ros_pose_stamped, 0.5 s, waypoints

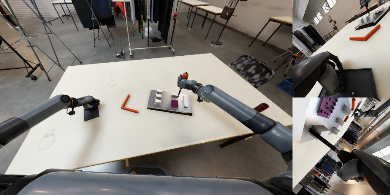R 680 -222 165, 100 0 -6, 0 100 -4, 0, tips 38 58 105, 24 37 70, 6 37 69, -13 33 63. L 516 391 4, 8 -20 -98, -84 51 -17, 3, tips 17 -32 107, 25 -60 109, 6 -44 75, -13 -40 67. Base. Camera 126 3 602, 64 2 -77, 4 -100 0
right_pose: {position: {x: 0.6805, y: -0.2224, z: 0.1651}, orientation: {x: -0.014, y: 0.729, z: -0.013, w: 0.684}}
right_gripper: {position: 0.0000}
right_thumb: {thumb_x: 0.0378, thumb_y: 0.0583, thumb_z: 0.1048}
right_index: {index_x: 0.0241, index_y: 0.0373, index_z: 0.0696}
right_middle: {middle_x: 0.0056, middle_y: 0.0365, middle_z: 0.0689}
right_ring: {ring_x: -0.0125, ring_y: 0.0328, ring_z: 0.0633}
left_pose: {position: {x: 0.5161, y: 0.3914, z: 0.0044}, orientation: {x: 0.483, y: -0.869, z: 0.107, w: 0.011}}
left_gripper: {position: 0.0035}
left_thumb: {thumb_x: 0.0171, thumb_y: -0.0320, thumb_z: 0.1075}
left_index: {index_x: 0.0252, index_y: -0.0603, index_z: 0.1092}
left_middle: {middle_x: 0.0056, middle_y: -0.0438, middle_z: 0.0748}
left_ring: {ring_x: -0.0131, ring_y: -0.0400, ring_z: 0.0667}
base: {forward: 0.0000, left: 0.0000, turn_left: 0.000}

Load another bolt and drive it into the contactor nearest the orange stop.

right_pose: {position: {x: 0.6803, y: -0.2216, z: 0.1614}, orientation: {x: -0.014, y: 0.727, z: -0.014, w: 0.686}}
right_thumb: {thumb_x: 0.0368, thumb_y: 0.0604, thumb_z: 0.1041}
right_index: {index_x: 0.0241, index_y: 0.0463, index_z: 0.0556}
right_middle: {middle_x: 0.0076, middle_y: 0.0455, middle_z: 0.0569}
right_ring: {ring_x: -0.0125, ring_y: 0.0439, ring_z: 0.0544}
left_pose: {position: {x: 0.5162, y: 0.3916, z: 0.0000}, orientation: {x: 0.483, y: -0.869, z: 0.106, w: 0.011}}
left_gripper: {position: 0.0000}
left_thumb: {thumb_x: 0.0176, thumb_y: -0.0369, thumb_z: 0.1078}
left_index: {index_x: 0.0251, index_y: -0.0553, index_z: 0.1092}
left_middle: {middle_x: 0.0056, middle_y: -0.0437, middle_z: 0.0746}
left_ring: {ring_x: -0.0134, ring_y: -0.0398, ring_z: 0.0666}
